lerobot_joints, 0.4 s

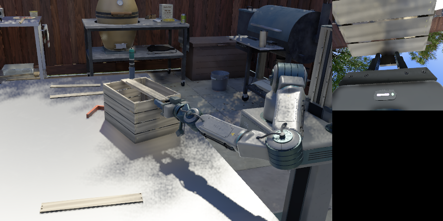R joints -61 105 -74 129 -21 3 132, 483 -231 180, 30 -95 0, 95 30 1, 42. Torso joints 526. Base. Camera 849 1012 662, -27 -89 -37, -96 29 2
{"j1.pos": -61.1, "j2.pos": 105.4, "j3.pos": -74.4, "j4.pos": 129.0, "j5.pos": -20.8, "j6.pos": 3.4, "j7.pos": 132.4, "grip.pos": 38, "t1.pos": 526.2, "forward.pos": 0.0, "left.pos": 0.0, "turn_left.pos": 0.0}

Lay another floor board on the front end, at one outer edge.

{"j1.pos": -61.1, "j2.pos": 105.0, "j3.pos": -74.8, "j4.pos": 129.3, "j5.pos": -21.0, "j6.pos": 3.1, "j7.pos": 132.0, "grip.pos": 29, "t1.pos": 526.3, "forward.pos": 0.0, "left.pos": 0.0, "turn_left.pos": 0.0}
